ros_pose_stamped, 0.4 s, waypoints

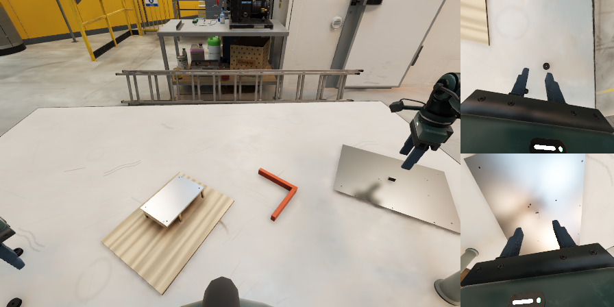R 551 -521 102, 0 0 -100, 87 -50 0, 60. L 274 392 106, 0 0 -100, -82 57 0, 34. Base. Camera 114 -3 506, 76 -3 -65, -3 -100 0
right_pose: {position: {x: 0.5510, y: -0.5215, z: 0.1015}, orientation: {x: -0.865, y: -0.501, z: 0.000, w: 0.002}}
right_gripper: {position: 0.0598}
left_pose: {position: {x: 0.2736, y: 0.3915, z: 0.1063}, orientation: {x: -0.466, y: 0.885, z: -0.001, w: 0.000}}
left_gripper: {position: 0.0343}
base: {forward: 0.0000, left: 0.0000, turn_left: 0.000}

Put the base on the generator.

right_pose: {position: {x: 0.5511, y: -0.5217, z: 0.1012}, orientation: {x: -0.865, y: -0.501, z: 0.000, w: 0.002}}
left_pose: {position: {x: 0.2551, y: 0.4217, z: 0.0551}, orientation: {x: -0.503, y: 0.864, z: 0.001, w: 0.002}}
base: {forward: -0.0001, left: 0.0002, turn_left: 0.000}
